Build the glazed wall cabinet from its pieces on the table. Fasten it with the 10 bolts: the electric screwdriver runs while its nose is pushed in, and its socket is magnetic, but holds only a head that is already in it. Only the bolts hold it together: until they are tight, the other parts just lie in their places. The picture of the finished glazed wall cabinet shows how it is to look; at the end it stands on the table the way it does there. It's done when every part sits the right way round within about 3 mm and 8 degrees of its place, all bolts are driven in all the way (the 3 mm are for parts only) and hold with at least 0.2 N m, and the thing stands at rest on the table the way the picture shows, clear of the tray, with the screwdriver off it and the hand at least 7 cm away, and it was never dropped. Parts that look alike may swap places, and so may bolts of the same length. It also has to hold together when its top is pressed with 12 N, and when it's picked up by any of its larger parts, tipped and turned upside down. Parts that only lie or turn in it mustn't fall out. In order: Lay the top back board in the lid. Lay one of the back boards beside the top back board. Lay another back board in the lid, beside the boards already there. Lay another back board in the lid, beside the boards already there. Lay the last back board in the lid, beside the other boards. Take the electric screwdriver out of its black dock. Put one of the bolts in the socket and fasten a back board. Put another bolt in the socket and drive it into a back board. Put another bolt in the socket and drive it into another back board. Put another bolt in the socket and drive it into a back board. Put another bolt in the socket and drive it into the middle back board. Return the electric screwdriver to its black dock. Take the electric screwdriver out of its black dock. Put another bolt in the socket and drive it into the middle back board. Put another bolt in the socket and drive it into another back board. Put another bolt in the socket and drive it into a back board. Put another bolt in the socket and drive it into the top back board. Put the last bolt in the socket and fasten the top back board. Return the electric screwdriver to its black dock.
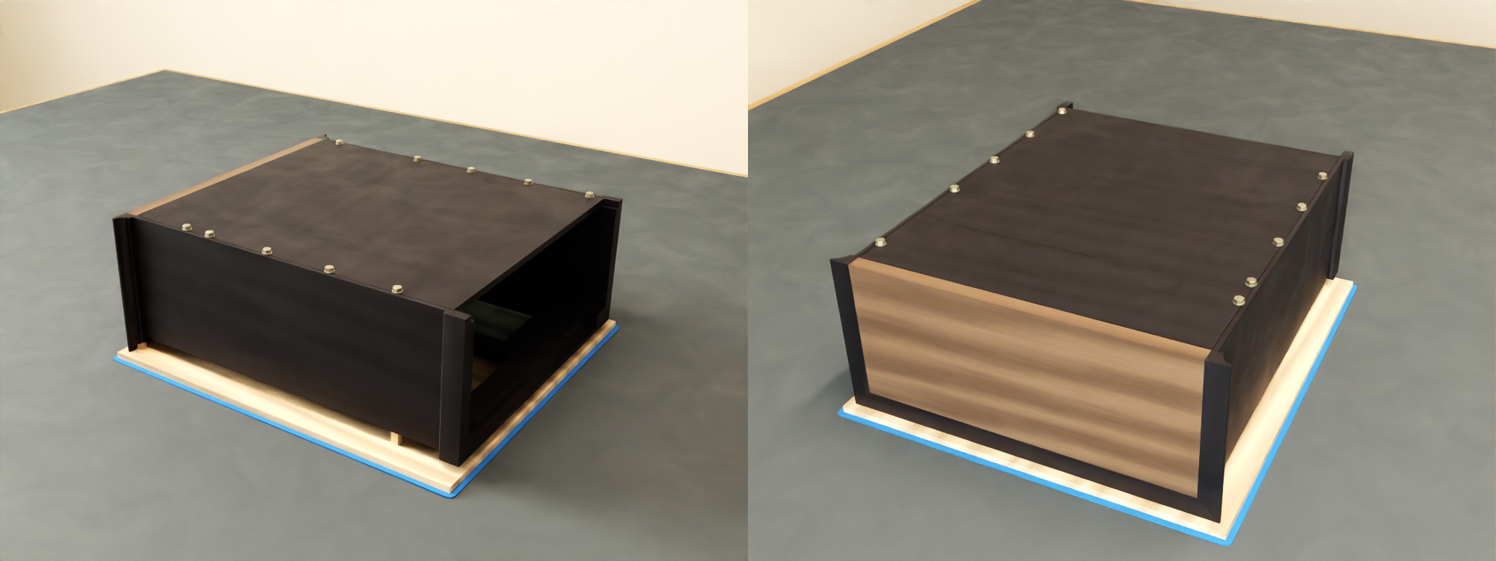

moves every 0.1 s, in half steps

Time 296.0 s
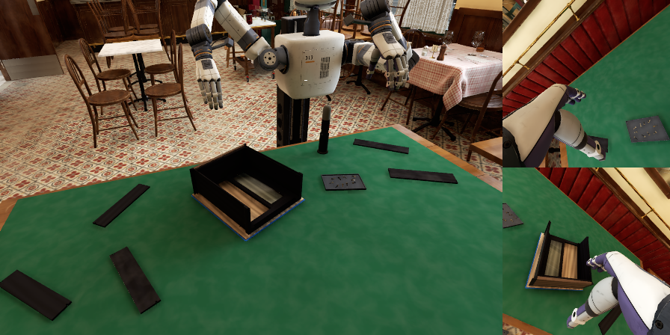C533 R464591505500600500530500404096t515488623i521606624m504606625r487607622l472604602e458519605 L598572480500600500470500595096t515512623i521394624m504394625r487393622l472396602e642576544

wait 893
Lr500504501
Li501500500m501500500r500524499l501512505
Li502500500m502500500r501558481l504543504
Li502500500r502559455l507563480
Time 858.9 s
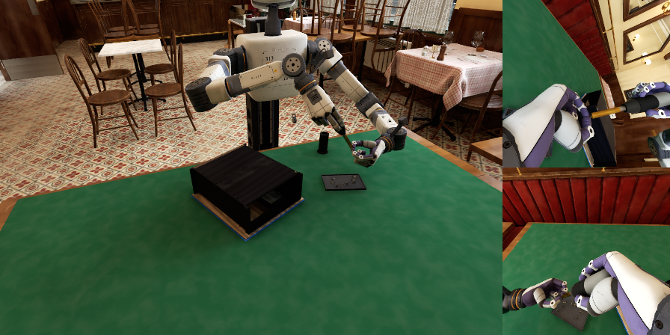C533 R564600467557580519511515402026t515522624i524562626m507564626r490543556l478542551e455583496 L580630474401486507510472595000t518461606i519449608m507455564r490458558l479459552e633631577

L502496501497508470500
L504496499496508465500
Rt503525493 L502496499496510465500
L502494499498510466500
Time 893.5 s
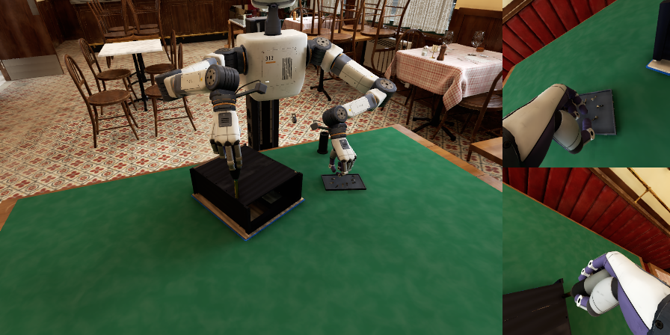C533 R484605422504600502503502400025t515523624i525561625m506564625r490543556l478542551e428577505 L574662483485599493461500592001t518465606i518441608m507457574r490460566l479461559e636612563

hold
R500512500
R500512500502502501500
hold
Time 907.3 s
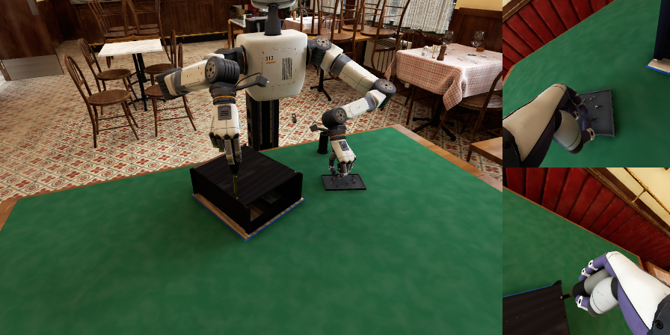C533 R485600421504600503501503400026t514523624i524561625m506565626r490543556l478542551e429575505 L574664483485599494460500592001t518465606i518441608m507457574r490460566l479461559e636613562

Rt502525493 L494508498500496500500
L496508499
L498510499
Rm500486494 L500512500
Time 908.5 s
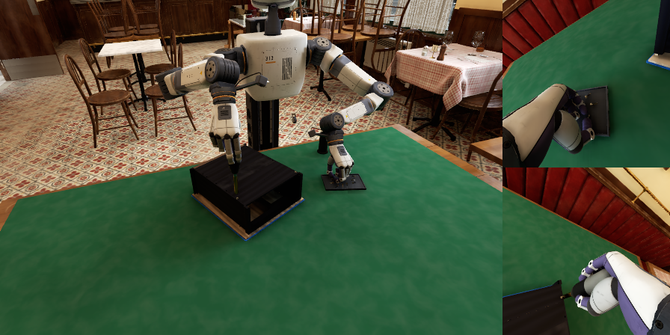C533 R485600422504600503501503400026t514523624i524561625m506565626r490543556l478542551e429575505 L573669482485599493458500591000t518464606i519442607m507457574r490460566l479461559e634616562

hold
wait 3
Rt502525492
Li499499501
hold
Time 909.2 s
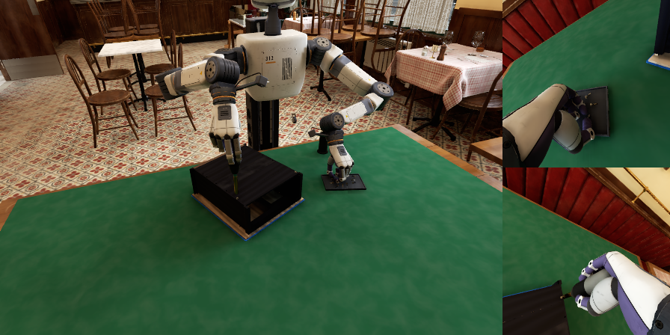C533 R485600422504600503501503400026t514523624i524561625m506565626r490543556l478542551e429575505 L573668482485599493458500591000t518464606i518441608m507457574r490460566l479461559e634616562

Lt500501501i499499500
Rt503525492i498490497
L500502500
L500504500t500496500i501505500
hold
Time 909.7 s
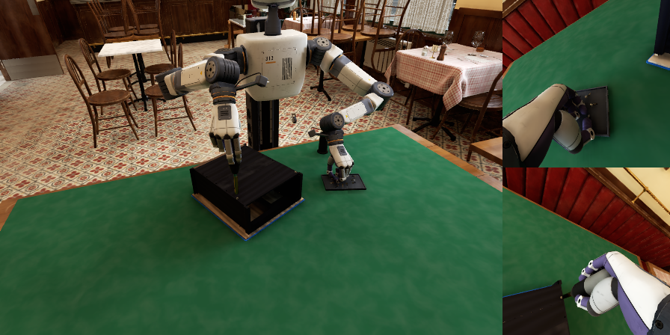C533 R485600422504600503501503400026t515523624i524561626m506565626r490543556l478542551e429575505 L573669482485599493458500591000t518464606i518442608m507457574r490460566l479461559e634616562

hold
Li500505500
Lt500498500
Lt500498500
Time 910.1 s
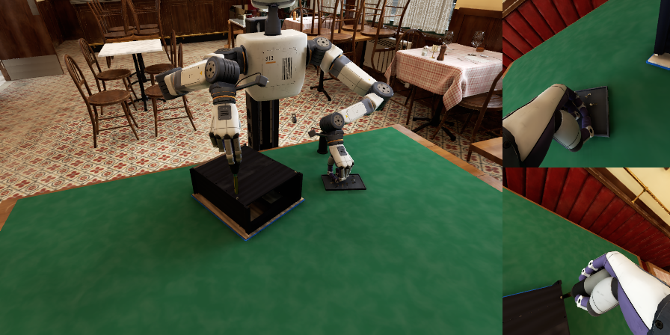C533 R485600422504600503501503400026t515523624i524561626m506565626r490543556l478542551e429575505 L573669482485599493458500591000t518461606i519447608m507457574r490460566l479461559e634616562

Lt500500499i500501499
Lt501498498i501503498m500500497r500500497l500500498
Ll501500497
Rt501525492 Lt500497499m500500497r500500497
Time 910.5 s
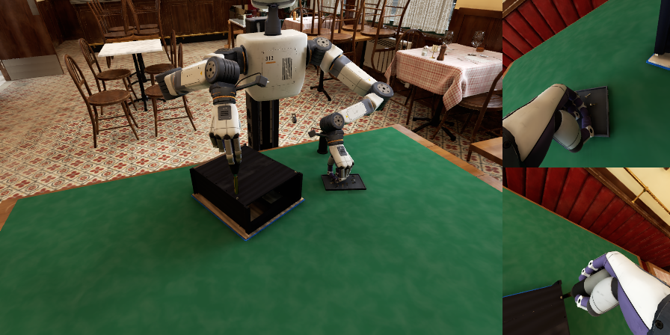C533 R485600422504600503501503400026t515523624i524561626m506565626r490543556l478542551e429575505 L573669482485599493458500591000t518461605i519448607m507457571r490460564l479461558e634616562

Lm500500497r500500497l501499497
Li500503498m500500497r500500497
Lm500500497r500500497l500500498
Lm500500497r500500497l500500498
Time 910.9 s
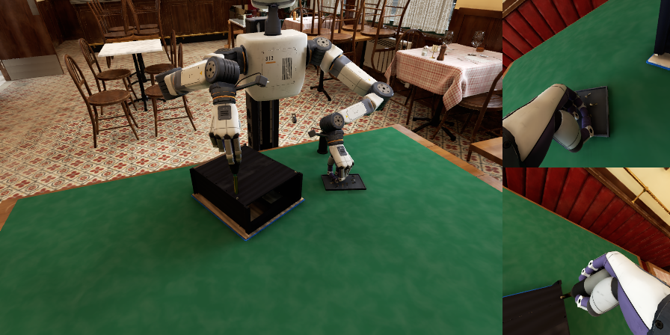C533 R485600422504600503501503400026t514523624i524561626m506565626r490543556l478542551e429575505 L573669482485599493458500591000t518461606i519448607m507457568r490460561l479460555e634616562

Lm500500497r500499498
Lm500499498l500499499
Lm500499498r500499499l500499499
Li501504498r499499499
hold
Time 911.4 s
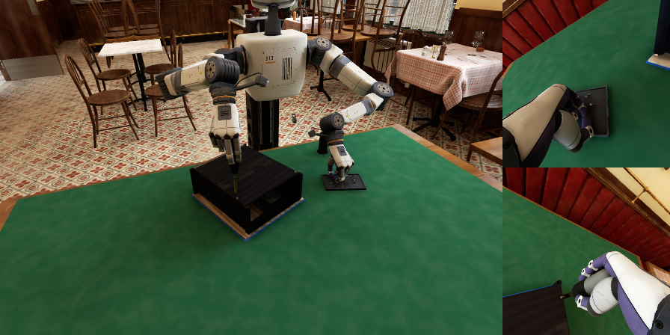C533 R485600422504600503501503400026t514523624i524561626m506565626r490543556l478542551e429575505 L573669482485599493458500591000t518461605i519448607m507455564r490459558l479459553e634616562

hold
R509494505501500498500 L501498502r500499499
R527486514502500494500 L499490502
R548478527504500489500 L502480501
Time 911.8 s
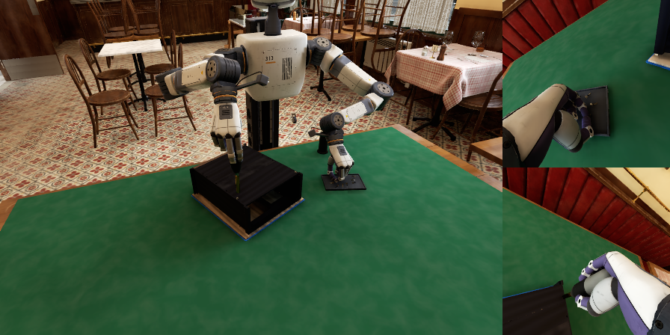C533 R487600423506600503501503400026t514523624i524561626m506565626r490543556l478542551e429575504 L573668482486599493458500591000t518461606i519448608m507455564r490458557l479459552e634615562

R566472539505502485500 L502472499499500504500
R578474547507502483500 L506474500498502512500
R587478552508502481500 L509478499497502518500
R591482551508502480500e522498490 L511484497497504522500
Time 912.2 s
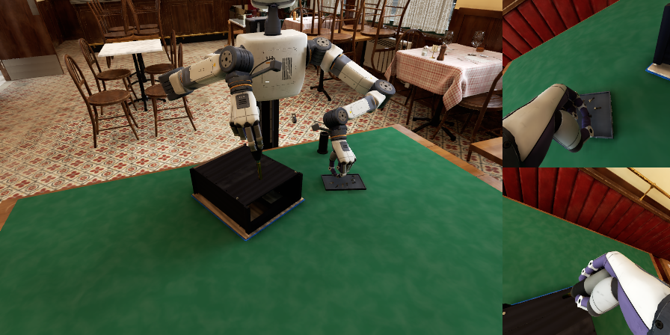C533 R502595431517598507500507400025t514523624i524561626m506565626r490543556l478542551e433575503 L574663482479597492459498591000t518461606i519448608m507455564r490457557l479459552e636614564

R591486551508502480500 L511486497497504524500
R591490553506502479500 L511484497497504524500
R591496553506502481500 L511486499497504524500
R591496553506502481500e531506488 L511486497497504524500
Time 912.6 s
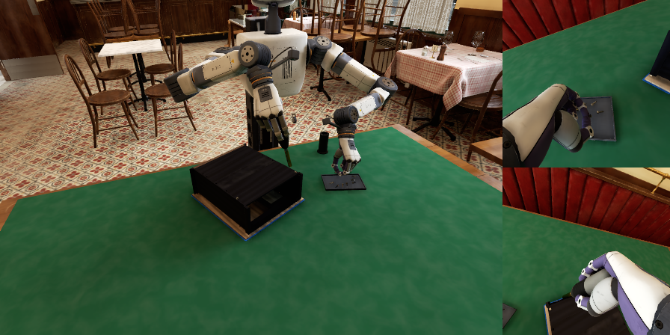C533 R520593442531594511500512401025t514523624i524561626m506565626r490543556l478542551e438576500 L575660481463593491462494592000t518461606i520448608m507455564r490457557l479459552e641613570

R592498553508502480500 L511488497497504524500
R592500553508502480500t502525493 L513486498497502524500
R594502554506502479500 L511486499497504524500t501497499
R595504552506502479500e541514489 L509486497497504524500
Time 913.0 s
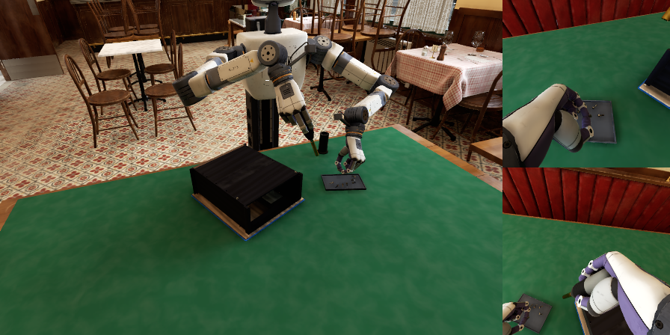C533 R540593453544589515500516401025t514523624i524561626m506565626r490543556l478542551e446579498 L577657481448585491466490593000t518461606i520448608m507455564r490457557l479459552e644612575

R594508554506502479500 L509486497497504524500e516498515
R586510553506500481500e540516491 L509486497497504524500
R577518549505500483500 L509488499499504523500
R562516536505502485500 L509484497499504523500
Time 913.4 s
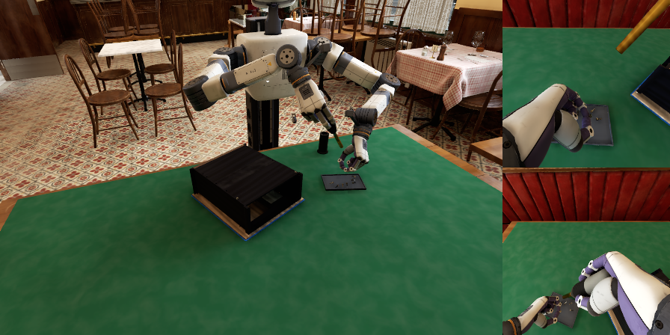C533 R558595463555581518502520402025t514523624i524561626m506565626r490543556l478542551e454582496 L578654480435575491471486595000t518461606i519448608m507455564r490457557l479459552e647611578

R543526524 L509490499499504525500
R524518510501500496500 L509488497497504524500
R510510503t503525492 L509488497497502524500
L507488496499504523500
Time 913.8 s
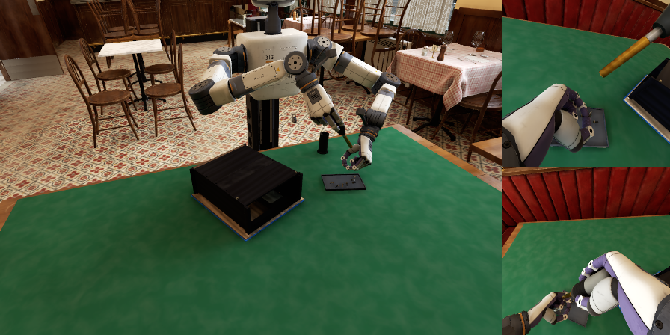C533 R564600466559579519502522402025t514523624i524561626m506565626r490543556l478542551e458585496 L579651479423563492476483595000t518461606i519448608m507455564r490457557l479459552e648611581

L509488497499504523500
L509486497499504525500
L509486497499502525500
L509486497499504525500
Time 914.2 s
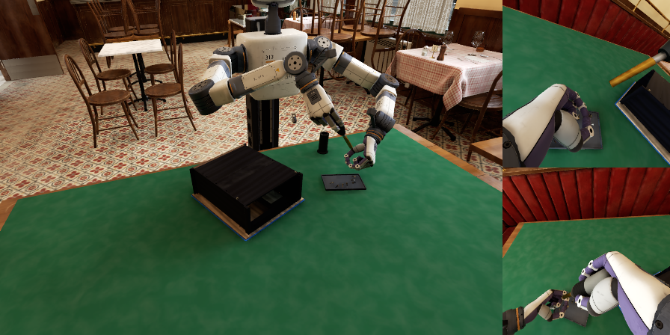C533 R564600466559579519502522402025t514523624i524561626m506565626r490543556l478542551e458586496 L581648478413550494481480596000t518461606i519448608m507455564r490457557l479459552e647613583

L507488496499504525500
L507490498499504523500
L507490496499504523500
L507488496499504525500
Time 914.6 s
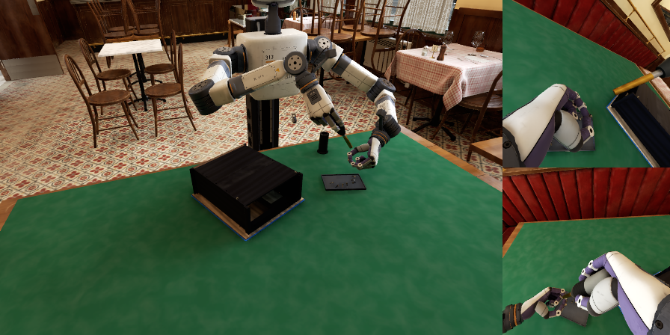C533 R564600466559579519502522402025t514523624i524561626m506565626r490543556l478542551e458586496 L582645478406535496488478597000t518461606i520448608m507455564r490457557l479459552e645619584

L507488496499504525500
L507488498499504523500
L507488498501504523500
L507488496501502523500
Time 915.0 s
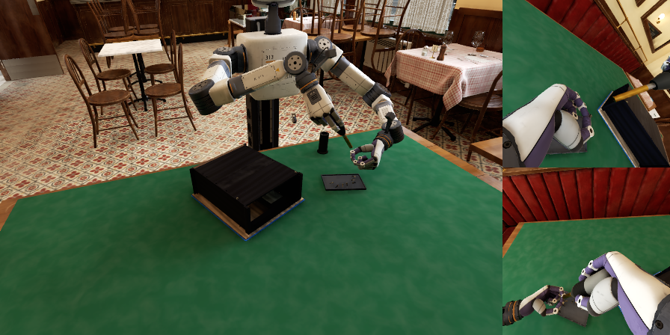C533 R564600466559579519502522402025t514523624i524561626m506565626r490543556l478542551e458586496 L584642477402519499494477597000t518461606i520448608m507455564r490457557l479459552e641624583

L507488496501504525500
L507488496499504525500
L505488497501504523500
L505488497501504523500
